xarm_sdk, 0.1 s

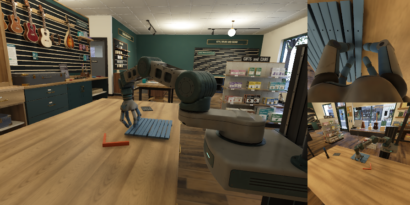R 567 -367 40, -18 1 -98, 68 -72 -13, 43, tips 0 -31 157, 31 0 157, 0 31 157, -30 0 157. Base. Camera 277 583 398, 16 -96 -21, -99 -17 4
arm.set_servo_cartesian([566.6, -366.8, 39.9, -172.3, 7.4, 44.5])
arm.set_gripper_position(225)
arm.move_thumb(0.0, -30.8, 157.3)
arm.move_index(31.0, 0.0, 156.9)
arm.move_middle(0.0, 30.8, 157.2)
arm.move_ring(-30.5, 0.0, 157.3)
base.move(0.0, 0.0, 0.0)

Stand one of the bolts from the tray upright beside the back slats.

arm.set_servo_cartesian([567.0, -365.9, 46.8, -172.8, 7.2, 44.5])
arm.set_gripper_position(227)
arm.move_thumb(0.0, -30.8, 157.6)
arm.move_index(30.9, 0.0, 157.6)
arm.move_middle(0.0, 31.0, 157.8)
arm.move_ring(-31.3, 0.0, 157.3)
